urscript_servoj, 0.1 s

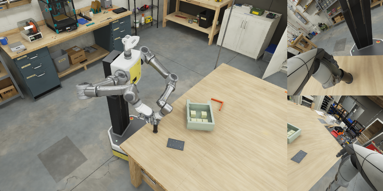R joints 71 120 -53 118 106 -64 21, 482 -543 526, -2 -2 -100, 100 4 -2, 72, tips 9 -9 133, 17 111 135, 6 47 81, -11 43 71. L joints 71 -1 -71 80 96 -80 -72, 424 -229 121, 8 0 -100, 94 34 7, 22, tips 15 -31 133, 25 -69 135, 7 -69 134, -11 -46 61. Torso joints 772. Base. Camera 844 -1337 1554, -32 66 -68, 91 42 -1
servoj([1.2321, 2.0936, -0.9333, 2.0577, 1.8436, -1.1135, 0.3586]) # right
rq_move(79) # right
set_thumb([0.009, -0.009, 0.133]) # right
set_index([0.017, 0.111, 0.135]) # right
set_middle([0.006, 0.047, 0.081]) # right
set_ring([-0.011, 0.043, 0.071]) # right
servoj([1.2307, -0.0096, -1.2467, 1.3943, 1.6804, -1.3911, -1.2638]) # left
rq_move(201) # left
set_thumb([0.015, -0.031, 0.133]) # left
set_index([0.025, -0.069, 0.135]) # left
set_middle([0.007, -0.069, 0.134]) # left
set_ring([-0.011, -0.046, 0.061]) # left
set_torso([0.772])
set_base([0.000, 0.000, 0.0000])

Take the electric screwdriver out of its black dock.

servoj([1.2250, 1.9857, -0.9229, 1.9709, 1.8499, -1.1906, 0.1882]) # right
rq_move(93) # right
set_thumb([0.009, -0.005, 0.134]) # right
set_index([0.016, 0.107, 0.136]) # right
servoj([1.2455, 0.0003, -1.2299, 1.4204, 1.6917, -1.4040, -1.2387]) # left
rq_move(238) # left
set_thumb([0.016, -0.068, 0.117]) # left
set_index([0.023, -0.052, 0.129]) # left
set_middle([0.006, -0.054, 0.127]) # left
set_base([0.000, 0.000, 0.0006])
